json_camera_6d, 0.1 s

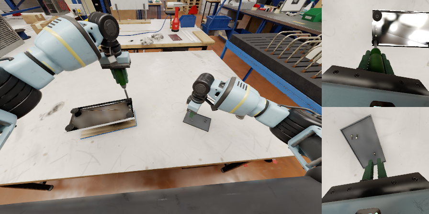R 173 42 595, 0 65 76, -56 63 -54, 12. L -183 -126 506, 1 65 76, -100 6 -5, 31. Base. Camera 537, 0 -65 -76
{"right": {"position": [0.173, 0.042, 0.595], "rotation": [0.829, 0.425, -0.364, -0.559, 0.630, -0.539], "gripper": 0.012}, "left": {"position": [-0.183, -0.126, 0.506], "rotation": [0.079, 0.755, -0.651, -0.997, 0.064, -0.047], "gripper": 0.031}, "base": [0.000, 0.000, 0.000]}

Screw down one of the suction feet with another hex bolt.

{"right": {"position": [0.173, 0.041, 0.594], "rotation": [0.829, 0.425, -0.364, -0.559, 0.630, -0.539], "gripper": 0.012}, "left": {"position": [-0.184, -0.125, 0.505], "rotation": [0.080, 0.755, -0.651, -0.997, 0.064, -0.048], "gripper": 0.001}, "base": [0.000, 0.000, 0.000]}
